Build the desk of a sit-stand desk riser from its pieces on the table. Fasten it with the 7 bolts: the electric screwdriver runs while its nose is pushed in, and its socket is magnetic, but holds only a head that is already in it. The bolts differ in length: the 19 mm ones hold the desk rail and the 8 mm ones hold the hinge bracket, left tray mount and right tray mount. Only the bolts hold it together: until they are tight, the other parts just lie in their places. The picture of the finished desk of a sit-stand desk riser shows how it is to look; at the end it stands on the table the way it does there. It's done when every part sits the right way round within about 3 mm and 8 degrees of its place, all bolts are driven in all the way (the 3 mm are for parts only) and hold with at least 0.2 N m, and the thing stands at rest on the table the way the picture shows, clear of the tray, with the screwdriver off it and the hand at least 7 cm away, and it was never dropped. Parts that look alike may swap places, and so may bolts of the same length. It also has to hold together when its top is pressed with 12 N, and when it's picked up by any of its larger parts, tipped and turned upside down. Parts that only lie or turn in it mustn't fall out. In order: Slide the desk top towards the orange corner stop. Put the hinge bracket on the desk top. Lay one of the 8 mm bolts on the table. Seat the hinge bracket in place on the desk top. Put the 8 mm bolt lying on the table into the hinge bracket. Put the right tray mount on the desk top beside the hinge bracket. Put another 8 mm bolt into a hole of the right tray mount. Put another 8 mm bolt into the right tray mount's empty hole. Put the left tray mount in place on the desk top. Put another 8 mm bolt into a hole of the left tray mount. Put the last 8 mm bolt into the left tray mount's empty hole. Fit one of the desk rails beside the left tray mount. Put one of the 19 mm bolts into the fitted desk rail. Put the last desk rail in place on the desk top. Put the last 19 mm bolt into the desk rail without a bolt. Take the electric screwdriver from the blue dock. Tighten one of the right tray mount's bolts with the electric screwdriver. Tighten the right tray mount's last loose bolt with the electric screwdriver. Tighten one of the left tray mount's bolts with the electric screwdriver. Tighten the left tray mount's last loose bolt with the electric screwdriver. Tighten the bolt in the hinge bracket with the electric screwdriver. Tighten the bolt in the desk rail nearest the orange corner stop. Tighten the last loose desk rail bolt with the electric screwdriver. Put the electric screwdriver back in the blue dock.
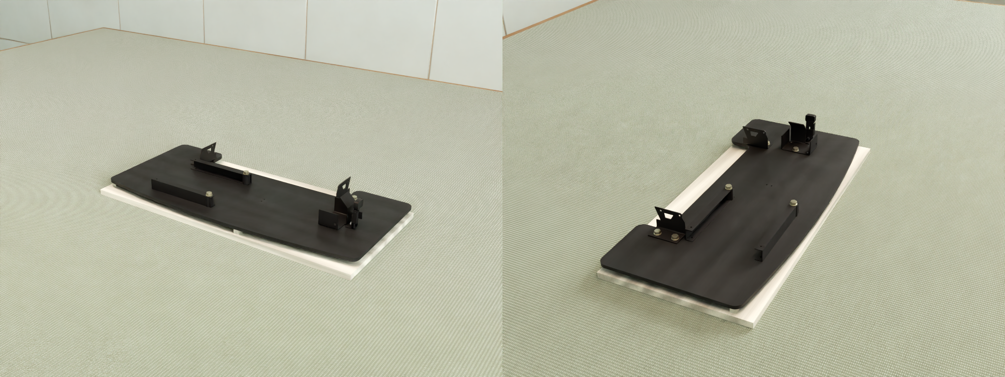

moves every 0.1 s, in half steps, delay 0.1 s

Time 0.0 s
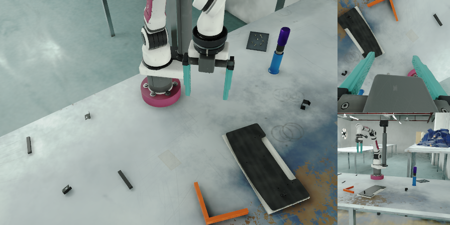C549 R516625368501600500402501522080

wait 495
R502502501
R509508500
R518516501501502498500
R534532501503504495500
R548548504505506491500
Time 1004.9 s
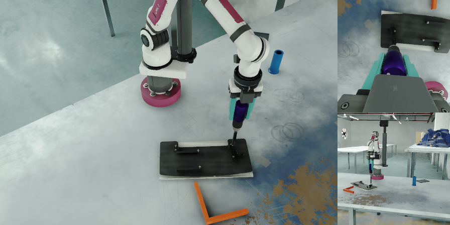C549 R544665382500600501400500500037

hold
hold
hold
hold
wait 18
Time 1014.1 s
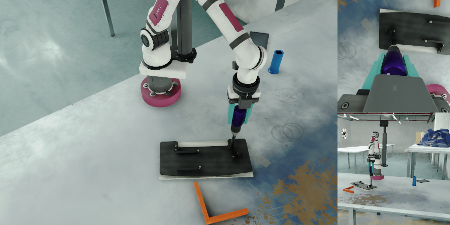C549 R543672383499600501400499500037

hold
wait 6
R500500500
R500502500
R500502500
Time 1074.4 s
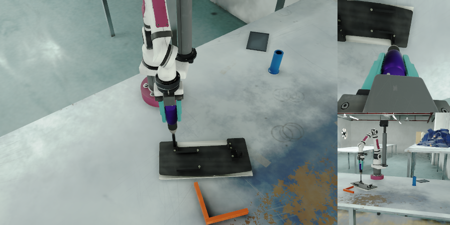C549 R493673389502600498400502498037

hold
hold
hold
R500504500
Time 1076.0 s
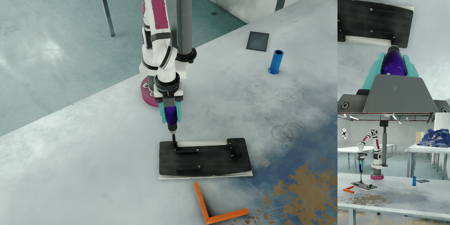C549 R493674389502600498400502498037

R503504499
R502504501
R499504502
R498504503
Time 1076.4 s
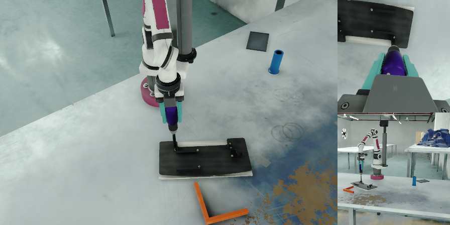C549 R493674389502600498400501498037

hold
R497504501
hold
hold
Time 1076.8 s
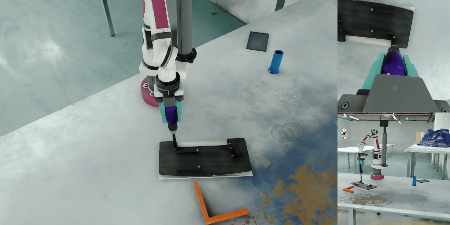C549 R493674389502600497400502498037

R498502499
R497502498
R497504496
R499504497
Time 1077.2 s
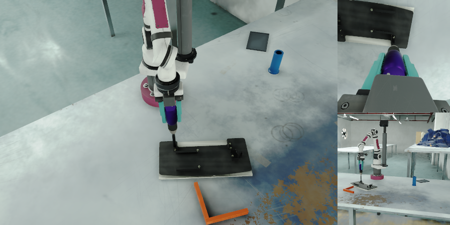C549 R493674389502600497400502498037

R501504498
R502504501
hold
R501504503
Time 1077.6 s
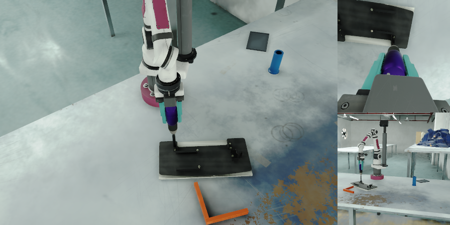C549 R493674389501600498400501497037

hold
R499504502
R497504501
hold
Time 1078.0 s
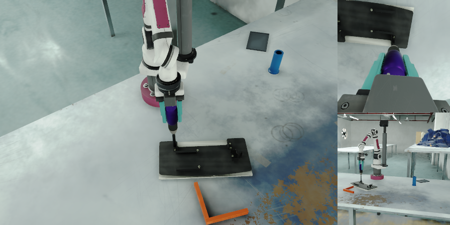C549 R493674389501600497400501498037

hold
hold
hold
hold
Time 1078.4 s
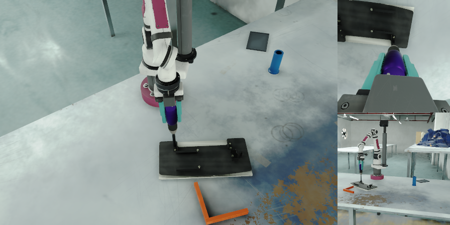C549 R493674389502600498400502498037

hold
hold
hold
hold
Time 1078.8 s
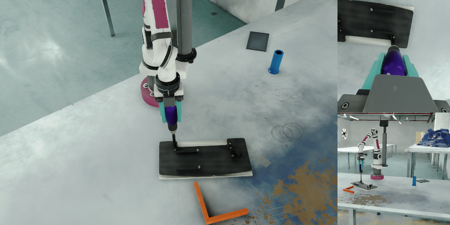C549 R493674389502600498400502498037

hold
hold
hold
hold
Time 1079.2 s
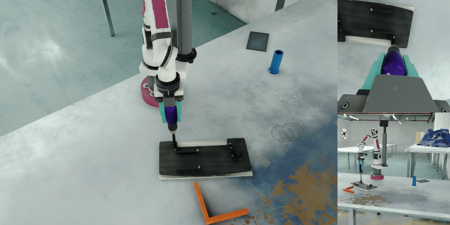C549 R493674389502600498400502498037

hold
hold
hold
hold
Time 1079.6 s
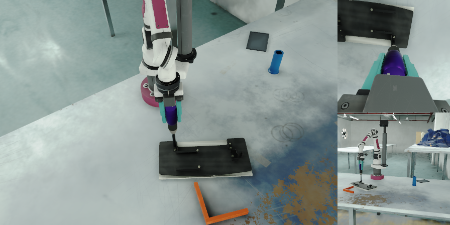C549 R493674389502600498400502498037

hold
R500504500
R497502501
R496502500501500498500
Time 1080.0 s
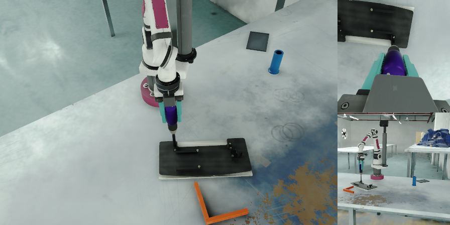C549 R493673389502600498400502498037

R493502501500500496500
R490502501500500496500
R488502500499500493500
R487504499500500491500
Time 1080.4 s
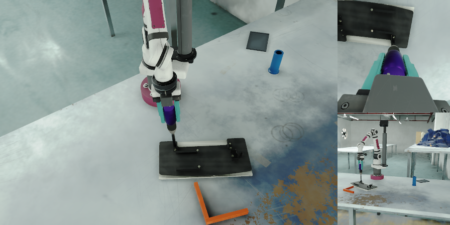C549 R492673389505600498400505498037

R487504499500500491500
R486504501500500491500
R484504500499500490500
R484506500499500490500
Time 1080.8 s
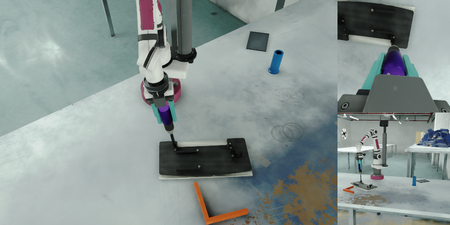C549 R488674389514599498401514498037

R485506498500500491500
R485504498500502491500
R485504498500502491500
R485504498499500490500
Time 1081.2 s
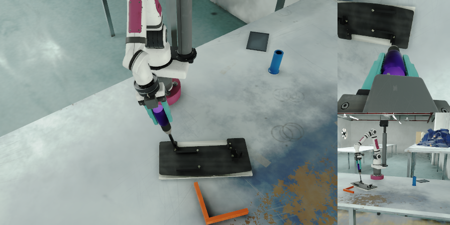C549 R485674389522597498403522499037

R485504498499500490500
R487506499500500491500
R487506499499500490500
R487506499499500490500
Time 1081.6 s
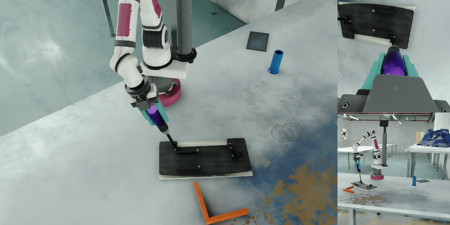C549 R482675388530595499405530498037

R487506499499502490500
R487506499499502493500
R488506498499500493500
R489506499498500495500
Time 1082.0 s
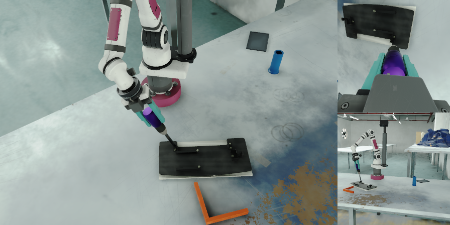C549 R480675388537593498407537499037

R494506499499500497500
R496502500
hold
R497498501
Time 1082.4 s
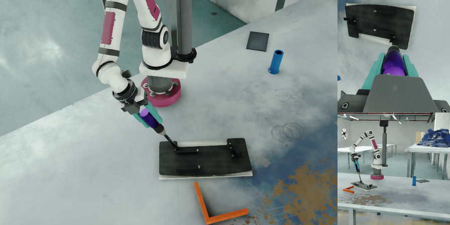C549 R479676388541591499409541498037

R498496499
R500490500
R500484500
R500472500
